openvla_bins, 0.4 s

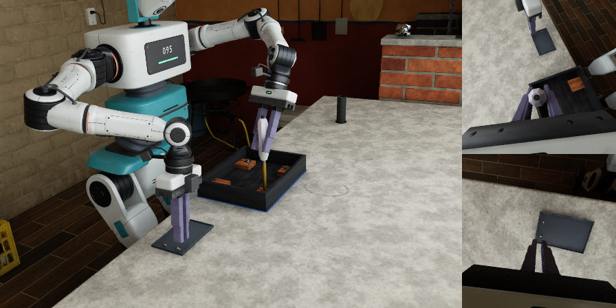R -122 198 1101, 0 96 27, 46 -23 86, 12. L 84 -20 1271, -24 97 5, -74 -21 63, 28. Base. Camera 637, -5 -93 -38

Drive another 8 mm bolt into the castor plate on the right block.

128 128 128 128 128 128 25 128 129 128 128 128 128 0 128 128 128
